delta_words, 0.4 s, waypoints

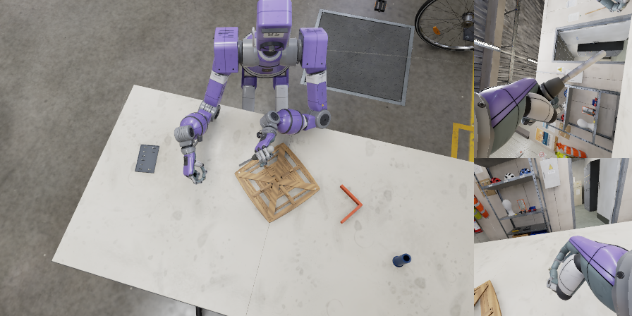R -197 1549 576, 61 71 -35, -47 -4 -88, 0, tips 18 40 105, 19 53 107, 7 45 63, -10 43 56. L 82 1428 583, 33 27 -91, 62 66 42, 0, tips 35 -63 103, 20 -37 69, 5 -36 68, -9 -33 63. Base. Camera 1689, -3 92 40, 100 3 0

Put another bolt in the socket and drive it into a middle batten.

R right 58 down 17 away 22 ccw 25 tipright 7t500503499i500496498m500500500r500500500 L right 0 tipaway 0t499499500i501491487m499491492r499491491 B500500500
